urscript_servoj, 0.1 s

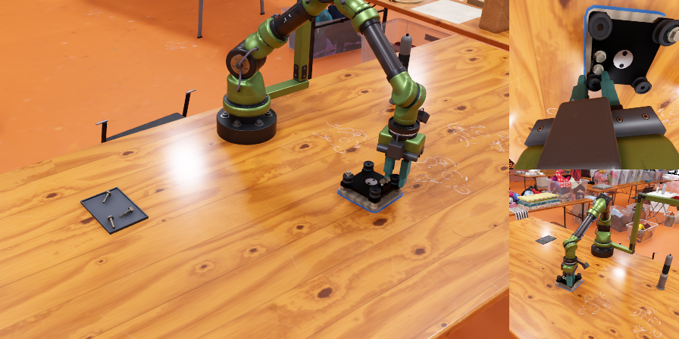R joints -32 42 -27 91 6 62 48, 459 107 45, 0 1 -100, -92 -38 -1, 25. Camera 1199 -852 815, -68 50 -54, 59 81 1
servoj([-0.5599, 0.7263, -0.4751, 1.5952, 0.1125, 1.0752, 0.8314])
rq_move(187)

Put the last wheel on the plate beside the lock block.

servoj([-0.5624, 0.7232, -0.4743, 1.6048, 0.1170, 1.0641, 0.8333])
rq_move(254)
